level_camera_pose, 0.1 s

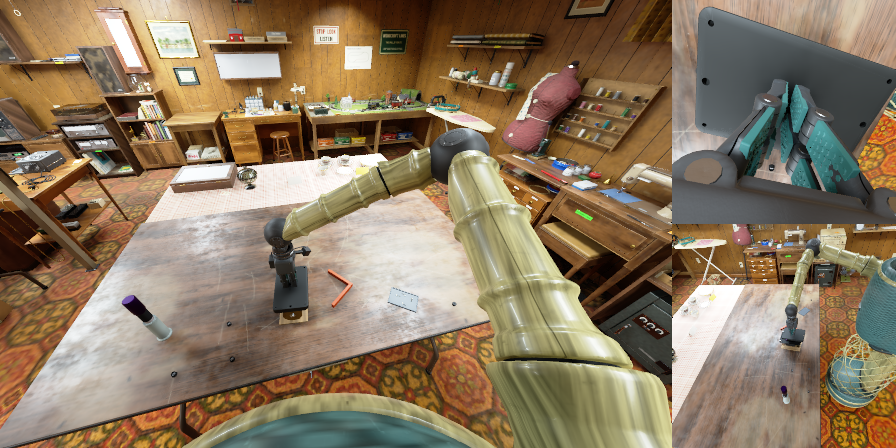R -164 660 485, 0 100 0, 12 0 -99, 6. Camera 1590, 0 63 77, 100 0 0
R459665371500600500512500401006

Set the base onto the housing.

R457669376500600501512501401000
